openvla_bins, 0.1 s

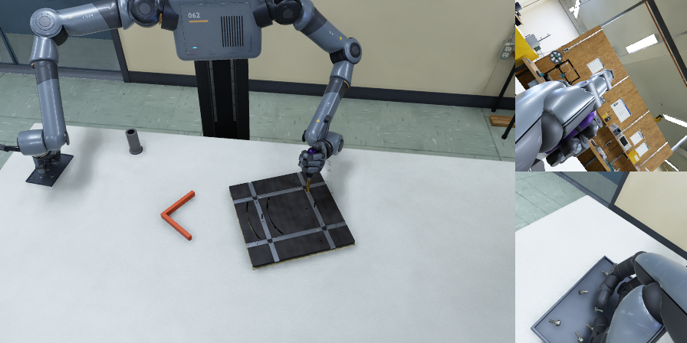R -718 -7 1477, -20 76 62, -1 -63 77, 2, tips 17 33 108, 25 60 109, 6 44 75, -13 41 67. L 108 -47 1272, -91 5 -40, -37 -50 78, 0, tips 69 -94 79, 25 -47 84, 6 -36 73, -13 -37 72. Base. Camera 1087, 0 -69 -73

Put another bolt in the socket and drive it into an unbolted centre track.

128 128 128 128 128 128 5 128 128 128 128 128 128 128 128 128 128 128 128 127 128 129 128 128 128 0 128 128 128 128 128 128 128 128 128 128 128 128 128 128 128
